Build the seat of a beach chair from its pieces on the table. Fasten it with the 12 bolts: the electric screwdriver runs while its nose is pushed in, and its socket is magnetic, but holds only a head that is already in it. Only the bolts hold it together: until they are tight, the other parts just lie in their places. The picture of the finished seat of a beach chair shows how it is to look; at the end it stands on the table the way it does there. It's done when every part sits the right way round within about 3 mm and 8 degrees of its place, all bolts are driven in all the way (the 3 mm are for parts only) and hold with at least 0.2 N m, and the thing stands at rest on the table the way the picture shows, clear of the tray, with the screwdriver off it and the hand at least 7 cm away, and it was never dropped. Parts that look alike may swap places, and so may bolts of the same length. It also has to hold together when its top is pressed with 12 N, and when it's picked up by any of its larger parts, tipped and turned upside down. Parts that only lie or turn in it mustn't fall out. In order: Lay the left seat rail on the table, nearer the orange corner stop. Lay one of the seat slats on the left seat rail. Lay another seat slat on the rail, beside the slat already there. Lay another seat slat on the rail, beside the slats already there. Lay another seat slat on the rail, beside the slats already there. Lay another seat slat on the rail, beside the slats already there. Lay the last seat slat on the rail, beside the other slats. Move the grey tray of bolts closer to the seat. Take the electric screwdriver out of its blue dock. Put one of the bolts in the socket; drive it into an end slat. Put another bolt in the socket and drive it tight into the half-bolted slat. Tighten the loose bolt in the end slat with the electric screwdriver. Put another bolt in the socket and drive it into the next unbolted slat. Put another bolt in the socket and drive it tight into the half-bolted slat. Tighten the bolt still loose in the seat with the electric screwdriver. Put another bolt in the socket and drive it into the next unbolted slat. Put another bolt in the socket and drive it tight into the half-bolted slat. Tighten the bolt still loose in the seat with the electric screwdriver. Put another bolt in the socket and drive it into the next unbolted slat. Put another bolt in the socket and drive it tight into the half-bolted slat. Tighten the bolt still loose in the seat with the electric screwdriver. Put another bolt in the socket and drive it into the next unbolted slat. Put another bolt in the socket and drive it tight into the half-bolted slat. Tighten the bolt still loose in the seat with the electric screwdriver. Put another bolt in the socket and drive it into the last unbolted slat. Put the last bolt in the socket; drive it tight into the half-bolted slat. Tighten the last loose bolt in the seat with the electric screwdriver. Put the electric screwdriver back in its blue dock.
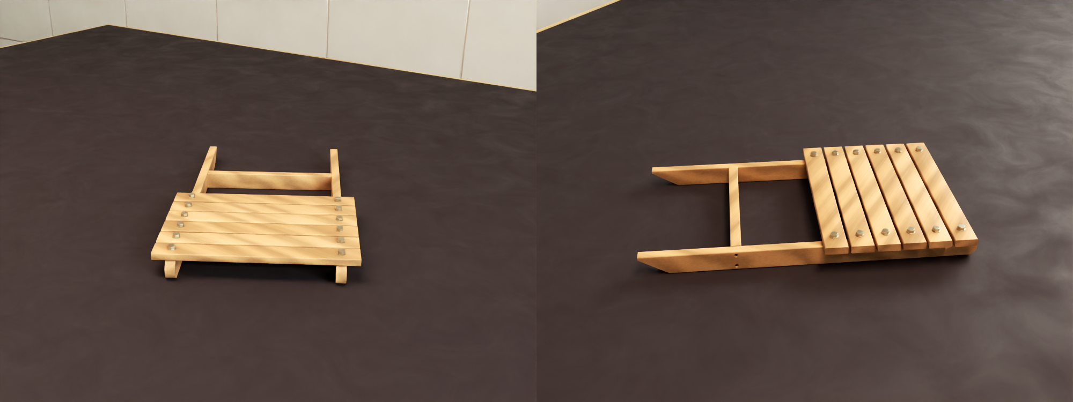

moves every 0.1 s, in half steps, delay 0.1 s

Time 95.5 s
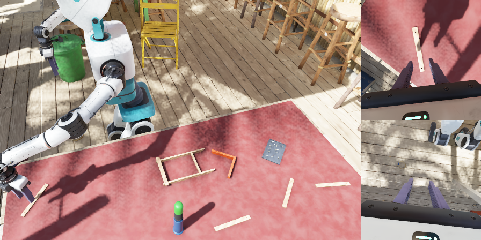C546 R310755602500600501530501404049e335685674 L332778401500600500594500467049e398692432

hold
hold
hold
hold
hold
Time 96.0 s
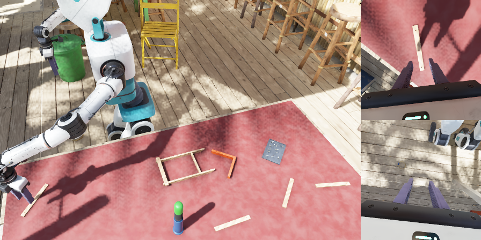C546 R310755602500600501530501404049e335685674 L331778400500600499594500467049e397692432

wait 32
L502508504500500500496
L504518511
L506532524500498500488
L509546534
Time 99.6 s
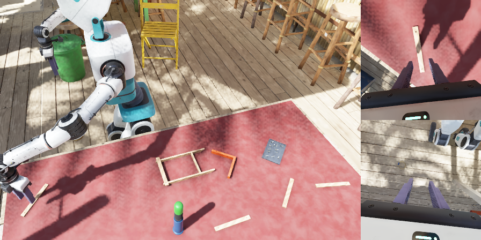C546 R310755602500600501530501404049e335685674 L332780402500600499594500467040e398693432

L511550533500500500496
L509544525
L506534515
L501522506
